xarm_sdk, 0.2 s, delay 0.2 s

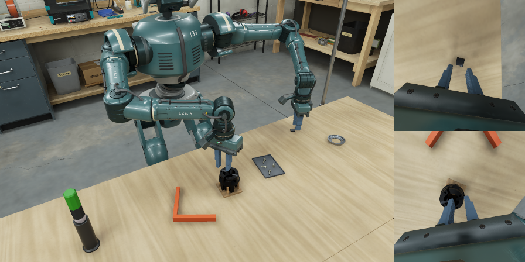R 505 -39 98, 1 0 -100, -87 -49 -1, 24. L 373 412 30, 0 0 -100, -88 48 0, 32. Base. Camera 1119 -418 721, -75 35 -56, 46 89 -5
right.set_servo_cartesian([504.9, -39.3, 98.0, -179.6, -0.2, -60.5])
right.set_gripper_position(185)
left.set_servo_cartesian([373.0, 411.6, 29.9, 180.0, 0.0, -118.8])
left.set_gripper_position(245)
base.move(0.0, 0.0, 0.0)

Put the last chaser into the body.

right.set_servo_cartesian([504.9, -39.3, 110.0, -179.6, -0.1, -60.5])
left.set_servo_cartesian([373.1, 411.6, 29.8, 179.9, 0.0, -118.8])
